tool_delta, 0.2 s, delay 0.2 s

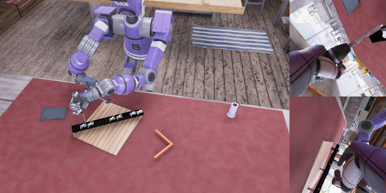R -318 1002 1032, 18 27 -95, 98 1 18, 4, tips 18 33 107, 18 61 108, 6 44 74, -10 41 66. L -362 880 781, -35 15 -92, 93 -6 -36, 0, tips 36 -63 103, 20 -36 70, 5 -35 69, -9 -32 64. Base. Camera 1082, 0 70 72, 100 1 0

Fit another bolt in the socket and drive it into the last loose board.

R500500500500500500499t500500501i500500500m500500499r500500500 L501506508501503498500t499498499i502492487m501491490r499488491
